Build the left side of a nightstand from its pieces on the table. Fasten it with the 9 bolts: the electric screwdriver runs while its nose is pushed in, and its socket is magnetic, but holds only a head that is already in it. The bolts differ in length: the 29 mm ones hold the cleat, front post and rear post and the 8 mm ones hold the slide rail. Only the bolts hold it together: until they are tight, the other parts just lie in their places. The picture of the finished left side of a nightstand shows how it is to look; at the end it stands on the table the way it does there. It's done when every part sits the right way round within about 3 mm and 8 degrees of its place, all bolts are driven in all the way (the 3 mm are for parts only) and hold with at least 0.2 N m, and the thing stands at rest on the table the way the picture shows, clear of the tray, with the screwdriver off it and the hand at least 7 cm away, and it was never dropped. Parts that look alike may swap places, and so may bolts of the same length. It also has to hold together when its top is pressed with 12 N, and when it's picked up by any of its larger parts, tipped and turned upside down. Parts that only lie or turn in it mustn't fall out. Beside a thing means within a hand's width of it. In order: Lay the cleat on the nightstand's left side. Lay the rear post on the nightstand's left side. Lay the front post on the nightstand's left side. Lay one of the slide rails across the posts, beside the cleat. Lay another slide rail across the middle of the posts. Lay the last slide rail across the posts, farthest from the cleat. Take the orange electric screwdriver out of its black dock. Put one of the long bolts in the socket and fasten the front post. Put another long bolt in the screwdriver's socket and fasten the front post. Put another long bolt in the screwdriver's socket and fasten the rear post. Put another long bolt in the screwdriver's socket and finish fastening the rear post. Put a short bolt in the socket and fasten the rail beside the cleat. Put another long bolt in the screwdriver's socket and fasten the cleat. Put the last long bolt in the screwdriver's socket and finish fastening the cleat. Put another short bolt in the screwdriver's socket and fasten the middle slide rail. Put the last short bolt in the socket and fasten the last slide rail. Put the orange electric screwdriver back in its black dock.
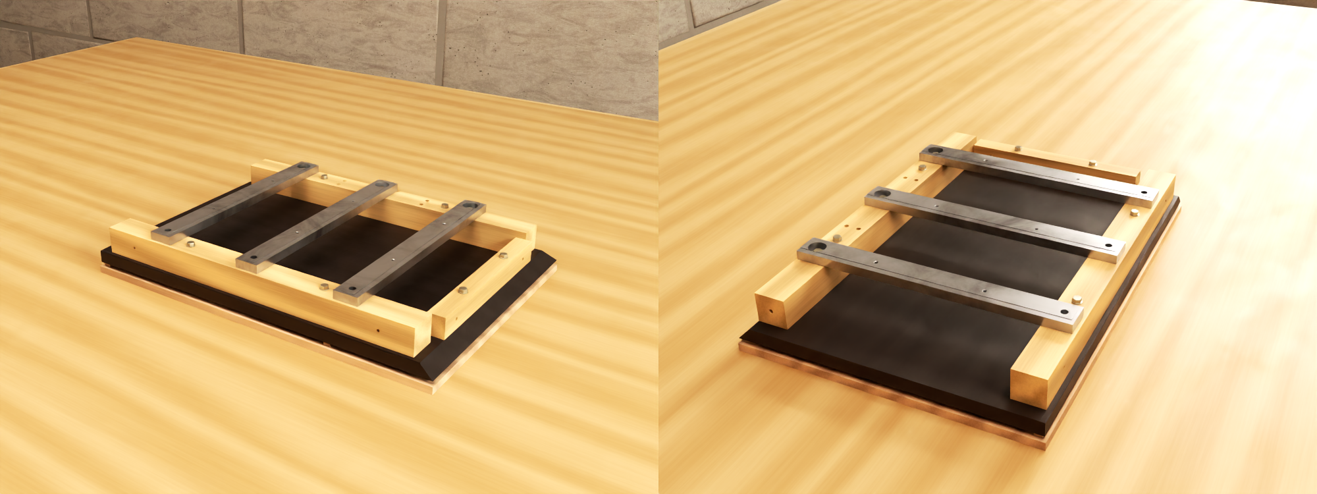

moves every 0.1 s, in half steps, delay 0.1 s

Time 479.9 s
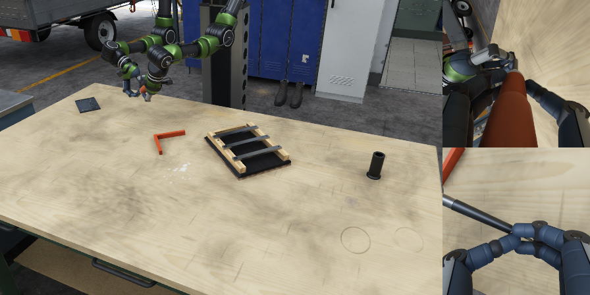C533 R403671627524590465409534524000t500496628i512504631m488504630e425628721 L416655606452556568515581444019t500517644i512480646m488481646e496607644

L503498503517480474500
hold
hold
hold
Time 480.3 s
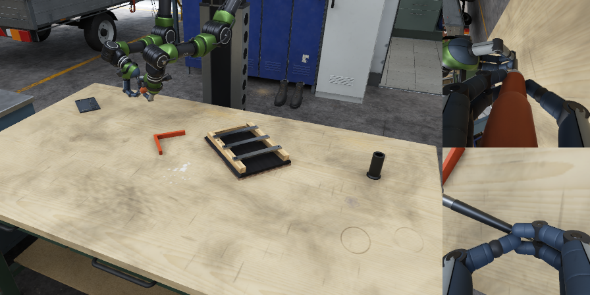C533 R403671627524590465409534524000t500496628i512504631m488504630e425628721 L416655606452556568531583454019t500517644i512480646m488481646e494605642

hold
hold
hold
hold
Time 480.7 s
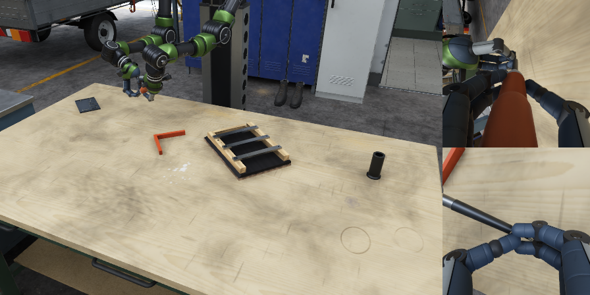C533 R403671627524590465409534524000t500496628i512504631m488504630e425628721 L416655606452556568532583454019t500517644i512480646m488481646e494605642

hold
hold
R501500501m500498500
R500500503i500499499
R499502504t500500501
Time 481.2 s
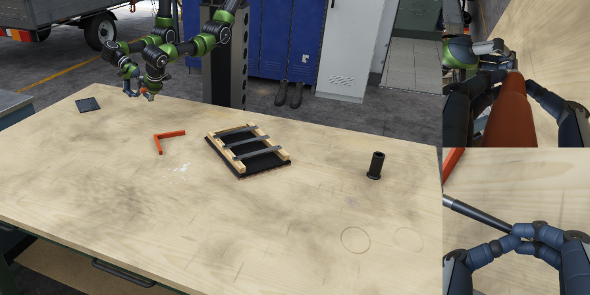C533 R403671627524590465409534524000t500496628i512504631m488504630e425628721 L416655606452556568532583454019t500517644i512480646m488481646e494605642

R499502507m500499499
R497504508
R497504508
R496504510m500499500
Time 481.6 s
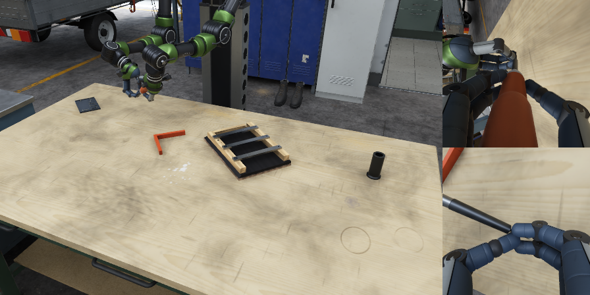C533 R403672628524590465409534524000t500496629i512504631m488504630e425628721 L416655606452556568532583454019t500517644i512480646m488481646e494605642

Rt500501499i500498499m500497499
R499502504
R500500503
hold
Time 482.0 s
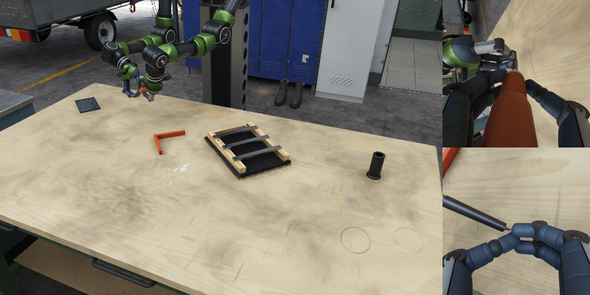C533 R402673628524590465409534524000t500496629i512503631m488504630e425628722 L416655606452556568532583454019t500517644i512480646m488481646e494605642

hold
hold
Rt500500501i500500499m500500499
R501500501m500500499
Rt500499501i500502500m500501500
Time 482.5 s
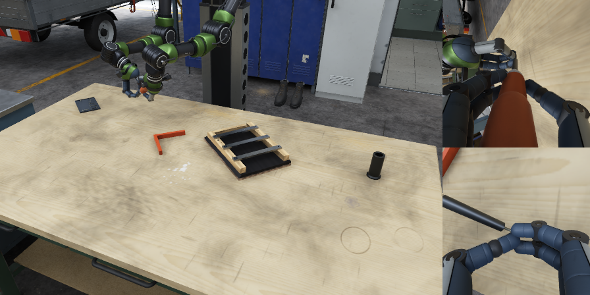C533 R402673628524590465409534524000t500496629i512503631m488504630e425628722 L416655606452556568532583454019t500517644i512480646m488481646e494605642

Rt500495500i500504499m500504500
Rt500493500i500507500m500506500
Rt500493500m500506500
hold
